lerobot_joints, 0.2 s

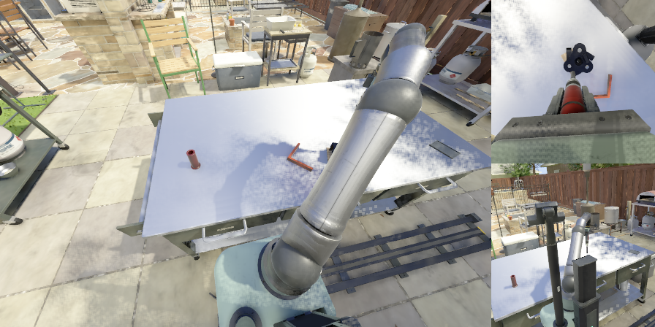R joints 48 40 1 51 -1 89 -89, 466 -467 275, 0 1 -100, -67 74 1, 33. Torso joints 407. Base. Head -13 52. Camera 6 132 652, 60 -14 -78, -23 -97 0
{"j1.pos": 48.4, "j2.pos": 39.6, "j3.pos": 1.4, "j4.pos": 51.2, "j5.pos": -1.0, "j6.pos": 89.4, "j7.pos": -89.2, "grip.pos": 30, "t1.pos": 407.3, "forward.pos": 0.0, "left.pos": 0.0, "turn_left.pos": 0.0, "pan.pos": -13.4, "tilt.pos": 51.7}

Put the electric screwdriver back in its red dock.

{"j1.pos": 45.2, "j2.pos": 33.6, "j3.pos": 1.3, "j4.pos": 61.2, "j5.pos": -0.7, "j6.pos": 85.4, "j7.pos": -83.5, "grip.pos": 21, "t1.pos": 407.5, "forward.pos": 0.0, "left.pos": 0.0, "turn_left.pos": 0.0, "pan.pos": -13.4, "tilt.pos": 51.7}
